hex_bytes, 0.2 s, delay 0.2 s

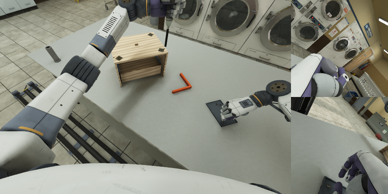R 399 543 253, -17 99 -3, -97 -17 -19, 2, tips 18 34 107, 18 60 108, 6 43 74, -10 40 66, -21 39 60. L 148 149 503, 75 -1 -67, -66 7 -74, 0, tips 35 -65 102, 20 -39 67, 5 -38 67, -9 -33 63, -22 -31 60. Base. Camera 582, 0 81 58, 100 0 0

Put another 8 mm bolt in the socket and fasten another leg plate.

8007E9872800800800FAA800800800800800800800800800800800800800800800800800800800800800FFF800800800800800800800800800800800800800800800800800800
